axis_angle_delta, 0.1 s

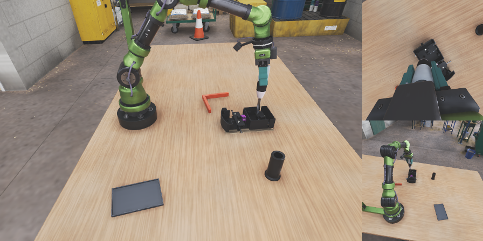R 513 -18 185, 17 -11 -98, -26 -96 7, 40. Camera 260 -793 579, -7 80 -60, 100 5 -5

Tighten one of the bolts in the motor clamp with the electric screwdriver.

position: 0.0 0.1 -0.4; rotation: 0.70 -0.70 0.13 0.6; gripper: 3.0
